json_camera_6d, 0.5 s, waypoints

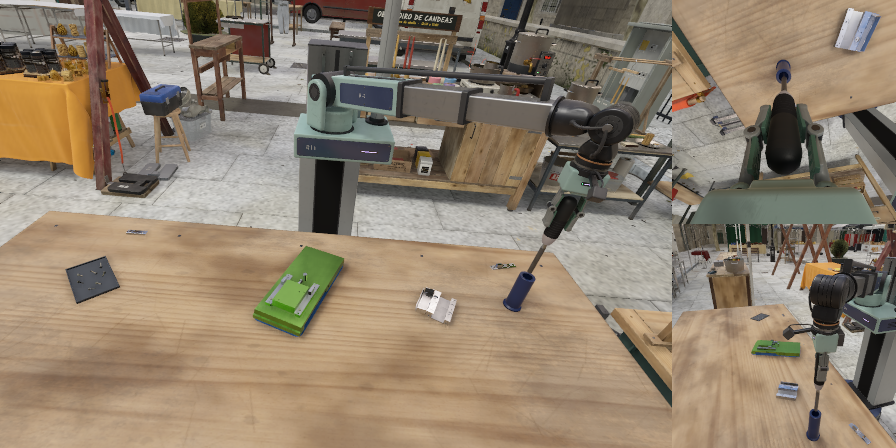R 513 -6 781, -9 81 57, -95 -23 19, 32. Base. Camera 686, 8 -82 -57
{"arm": {"position": [0.513, -0.006, 0.781], "rotation": [-0.288, 0.532, -0.797, -0.954, -0.235, 0.188], "gripper": 0.032}, "base": [0.000, 0.000, 0.000]}

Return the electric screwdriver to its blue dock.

{"arm": {"position": [0.509, 0.050, 0.819], "rotation": [-0.288, 0.532, -0.797, -0.954, -0.234, 0.188], "gripper": 0.022}, "base": [0.000, 0.000, 0.000]}
